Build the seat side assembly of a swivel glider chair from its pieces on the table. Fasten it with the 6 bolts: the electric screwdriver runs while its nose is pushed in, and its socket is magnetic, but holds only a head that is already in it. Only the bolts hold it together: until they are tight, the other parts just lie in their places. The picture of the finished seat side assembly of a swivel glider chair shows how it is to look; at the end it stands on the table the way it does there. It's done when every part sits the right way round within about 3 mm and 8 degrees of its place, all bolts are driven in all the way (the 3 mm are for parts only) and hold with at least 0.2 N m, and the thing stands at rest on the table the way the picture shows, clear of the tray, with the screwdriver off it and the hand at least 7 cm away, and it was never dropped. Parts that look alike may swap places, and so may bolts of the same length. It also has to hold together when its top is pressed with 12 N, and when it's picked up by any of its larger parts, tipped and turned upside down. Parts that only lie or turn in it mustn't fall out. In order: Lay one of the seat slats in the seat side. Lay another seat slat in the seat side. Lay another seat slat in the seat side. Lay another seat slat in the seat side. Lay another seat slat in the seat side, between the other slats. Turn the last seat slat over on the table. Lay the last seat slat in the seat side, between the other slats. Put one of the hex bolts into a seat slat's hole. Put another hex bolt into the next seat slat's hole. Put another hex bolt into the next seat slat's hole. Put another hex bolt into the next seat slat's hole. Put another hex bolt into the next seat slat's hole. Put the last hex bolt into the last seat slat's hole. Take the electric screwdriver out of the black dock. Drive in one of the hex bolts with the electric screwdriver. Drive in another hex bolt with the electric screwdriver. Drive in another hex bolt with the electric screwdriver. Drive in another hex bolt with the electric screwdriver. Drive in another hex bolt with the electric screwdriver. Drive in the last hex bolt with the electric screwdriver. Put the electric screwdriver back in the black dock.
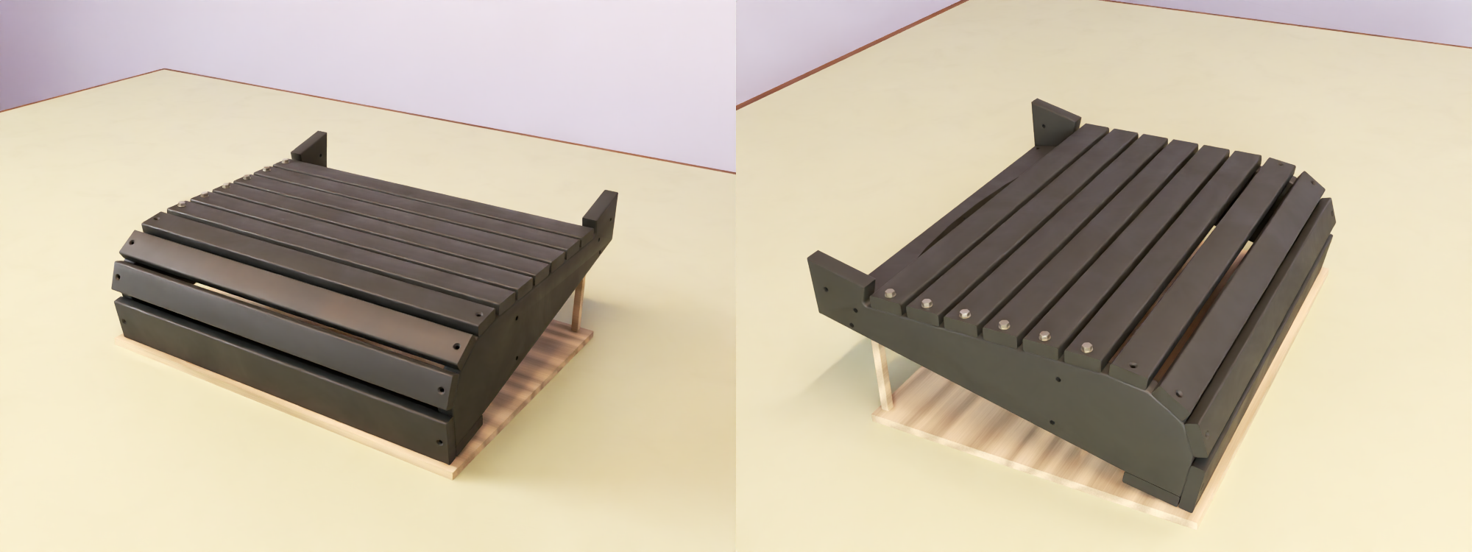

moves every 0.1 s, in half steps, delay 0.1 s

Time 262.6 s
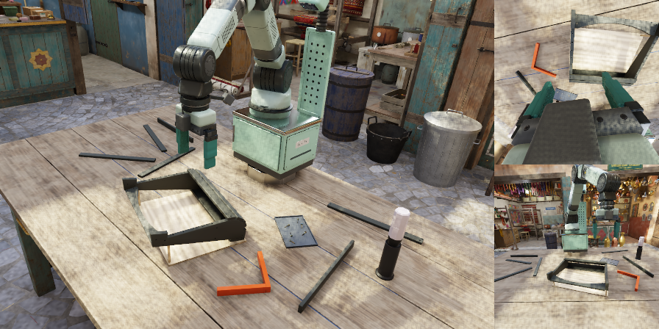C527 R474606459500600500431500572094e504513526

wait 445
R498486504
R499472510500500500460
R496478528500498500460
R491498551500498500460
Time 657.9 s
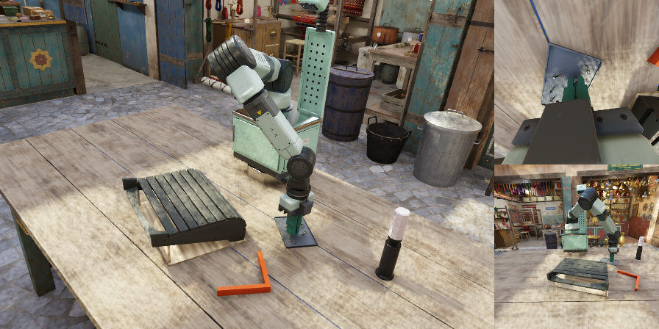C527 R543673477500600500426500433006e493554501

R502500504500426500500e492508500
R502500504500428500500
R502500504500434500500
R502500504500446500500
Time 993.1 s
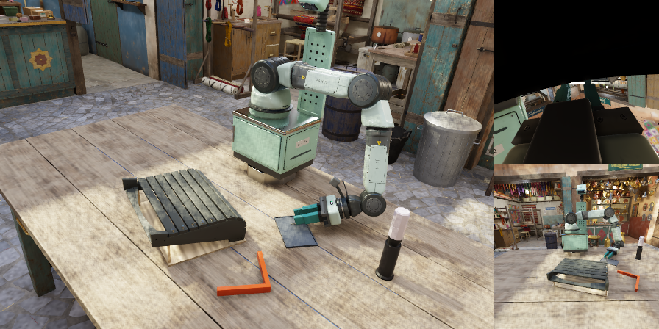C527 R546669491407534510489500401028e593575517

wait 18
R500502500500500500484
R502506498
R504508498
R502510498
R500510498
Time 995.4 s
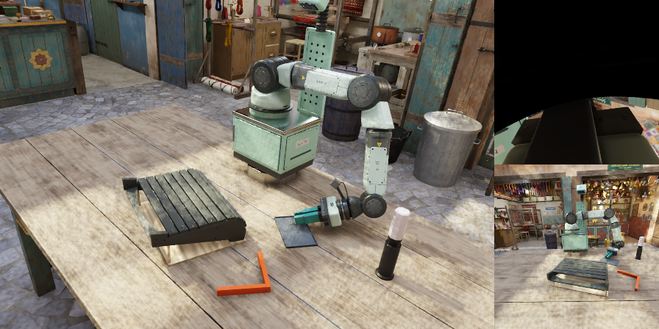C527 R546671491406534510489500401012e593576517

R500510498
R500508500
R500506500
R500504500
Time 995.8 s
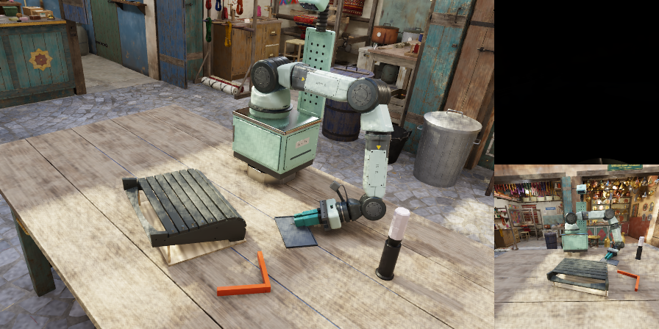C527 R546672491407534510489500401012e593578517

R500504500
R500504500
R500506500
R500500500
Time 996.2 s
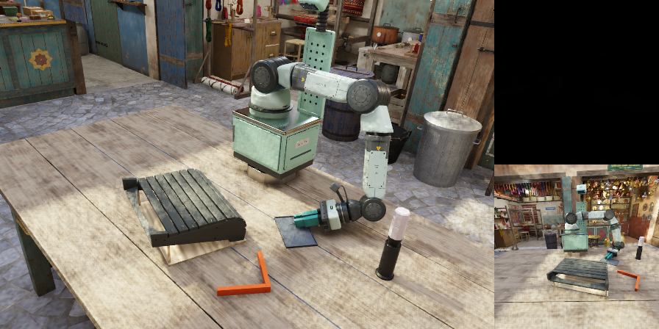C527 R546673490406534510489500401012e593579517

hold
hold
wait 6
R500500500500500500494
hold
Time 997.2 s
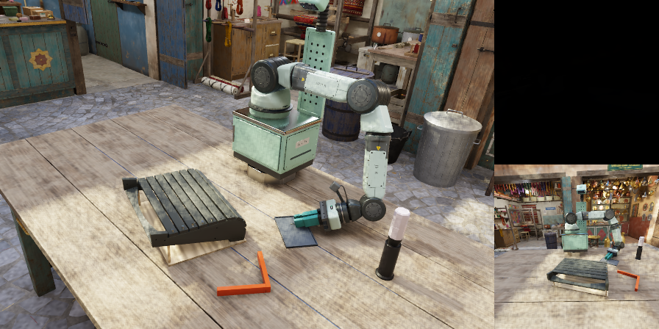C527 R546673490407534510489500401012e593579517

hold
hold
hold
R500500500500500500497
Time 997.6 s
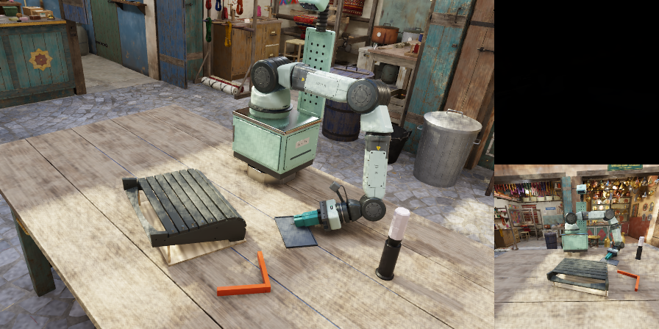C527 R546673490407534510489500401006e593579517

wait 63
R500498500
R498484500
R496464498500502498500
R488444497499508490500
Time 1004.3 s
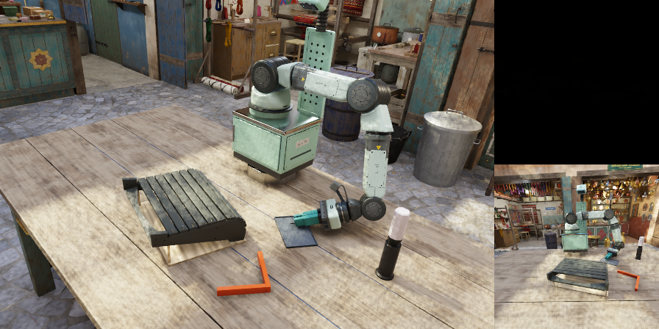C527 R546672490407534510489500401006e593577517

R476432493497512484500
R465422490497516478500
R463424490497520476500
R463424488495520474500
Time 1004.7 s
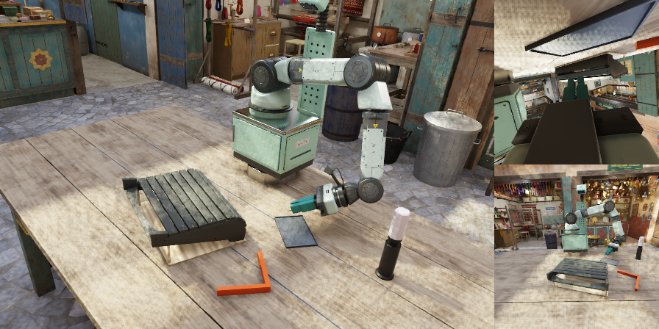C527 R541658489412545517481500402006e586558514

R463428486493520474500
R457436482488524471500
R451450481486528467500
R442468473484532461500
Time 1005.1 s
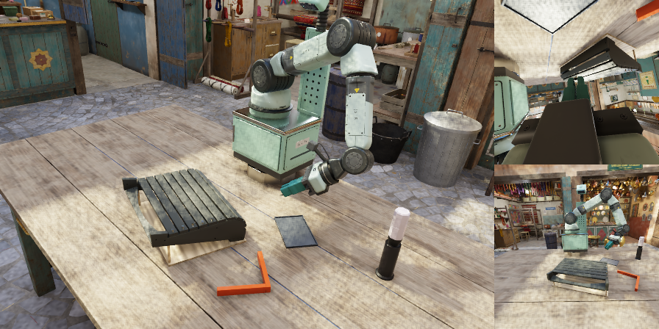C527 R532642486427563526466500406006e570536513

R440492471482532461500
R438504469476534461500
R438506467474534461500
R436506465472534463500e404474503
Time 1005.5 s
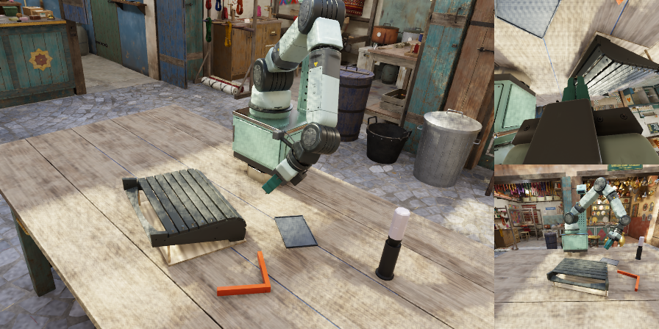C527 R519639480456585530444500417006e547525512

R436504465468534466500
R436502465466534468500
R436500465464534470500
R436500465462532472500
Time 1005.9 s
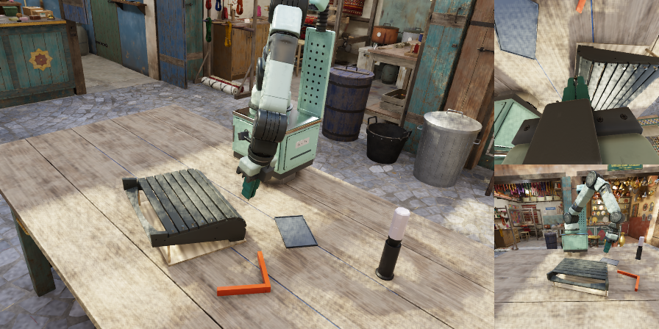C527 R506640473486598516424500435006e526520514

R442500467465530476500
R450500471469526482500
R459500476475520485500
R473504485483512491500
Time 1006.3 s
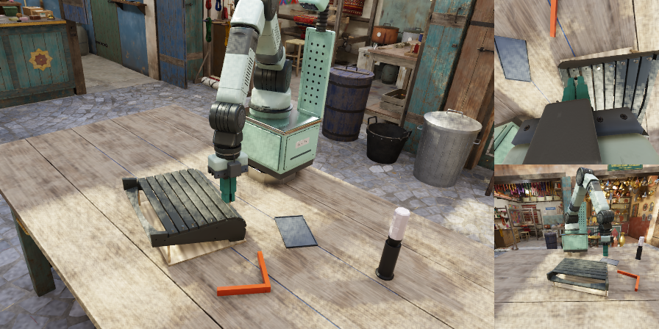C527 R493640466504600491411500454006e506518520

R484512493490508497500
R496510496
hold
R500500500
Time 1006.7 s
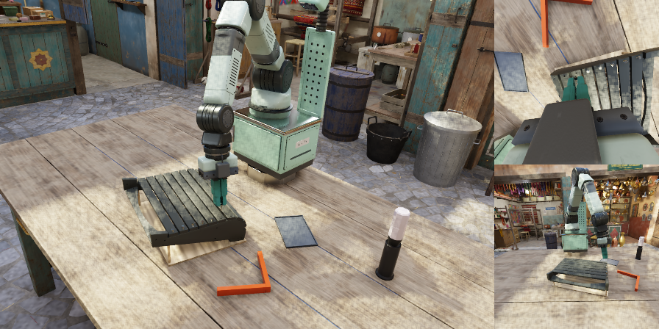C527 R489642464507598482408499460006e499519521

hold
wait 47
R500504500
R500510500
R500512500
